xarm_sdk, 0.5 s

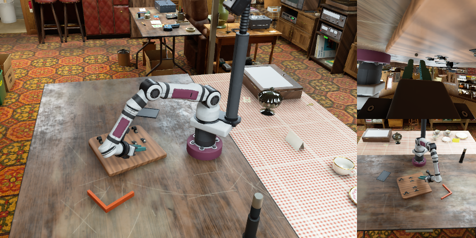R 214 -215 55, -86 0 -51, 0 -100 0, 14. Camera 1142 506 932, -74 -42 -52, -51 86 3
arm.set_servo_cartesian([213.7, -215.4, 55.4, 179.5, 59.1, -0.3])
arm.set_gripper_position(145)

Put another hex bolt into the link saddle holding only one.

arm.set_servo_cartesian([210.8, -214.6, 51.8, 179.4, 58.8, -0.4])
